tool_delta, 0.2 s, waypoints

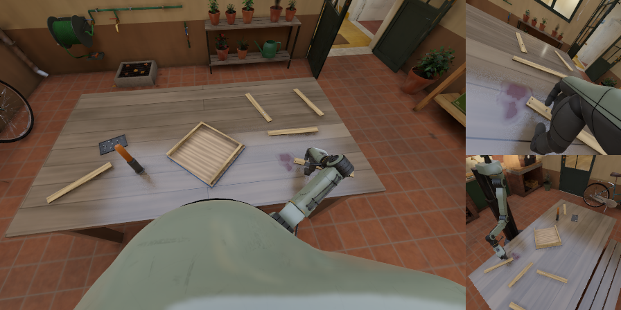R 376 787 452, -13 99 4, 23 -1 97, 27, tips 22 24 129, 22 88 130, 8 53 89, -13 49 80. Base. Head -12 57. Camera 836, 0 84 55, 100 0 0

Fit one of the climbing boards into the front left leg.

R454518504499499503499t500500500i500500500m500500500r500500500
